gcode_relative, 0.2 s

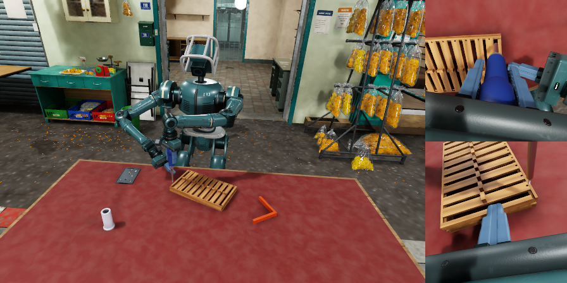R 472 -37 827, 33 80 -51, 92 -38 -1, 0. L 544 -13 956, 0 0 -100, -53 -85 0, 36. Base. Camera 1544 399 1625, -87 -18 -47, -22 98 3

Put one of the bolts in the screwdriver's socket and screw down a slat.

T1 G91 G1 X0.2 Y24.3 Z2.0 A-2.6 B0.7 C-4.9 S0.2
T2 G91 G1 X7.6 Y6.6 Z-7.8 A0.0 B0.0 C0.0 S0.0
